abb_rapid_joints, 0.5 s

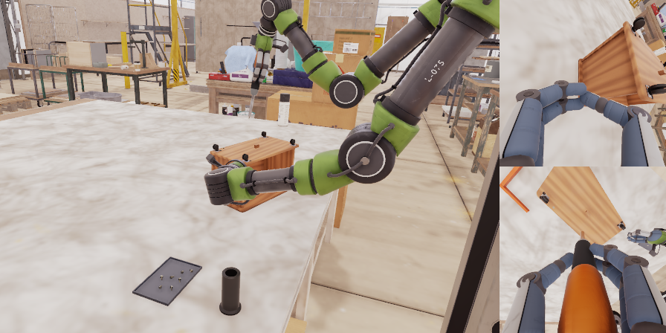R joints 5 34 105 -24 -108 -135, 638 -290 415, 12 16 -98, -50 86 8, 19, tips 0 -19 145, 12 18 146, -12 17 146. L joints -4 19 54 88 -79 35, 635 -11 129, 47 -67 -57, -39 -74 55, 0, tips 0 5 129, 12 -4 131, -12 -5 131. Torso joints 715. Base. Camera 247 913 565, 30 -89 -35, -94 -33 4
T_ROB_R: MoveAbsJ [5.1,34.1,105.1,-24.3,-108.1,-135.3], vmax, fine, tool0;
T_ROB_R: g_MoveTo 19.3;
T_ROB_R: Set_thumb [0.0,-19.1,145.2];
T_ROB_R: Set_index [11.5,17.9,145.9];
T_ROB_R: Set_middle [-11.5,16.8,146.5];
T_ROB_L: MoveAbsJ [-3.5,19.1,53.9,88.2,-79.1,35.4], vmax, fine, tool0;
T_ROB_L: g_MoveTo 0.0;
T_ROB_L: Set_thumb [0.0,4.8,129.1];
T_ROB_L: Set_index [11.5,-4.1,130.6];
T_ROB_L: Set_middle [-11.5,-4.7,130.8];
Set_torso [714.6];
Set_base [0.0,0.0,0.0];

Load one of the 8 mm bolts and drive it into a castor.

T_ROB_R: MoveAbsJ [14.3,34.7,95.3,-26.2,-98.6,-145.7], vmax, fine, tool0;
T_ROB_R: g_MoveTo 4.6;
T_ROB_R: Set_thumb [0.0,1.1,137.0];
T_ROB_R: Set_index [11.5,0.2,138.2];
T_ROB_R: Set_middle [-11.5,0.8,139.4];
T_ROB_L: MoveAbsJ [-3.5,18.9,54.1,88.2,-79.1,35.5], vmax, fine, tool0;
T_ROB_L: g_MoveTo 0.6;
T_ROB_L: Set_thumb [0.0,4.7,129.1];
T_ROB_L: Set_index [11.5,-4.0,130.7];
T_ROB_L: Set_middle [-11.5,-3.4,130.1];
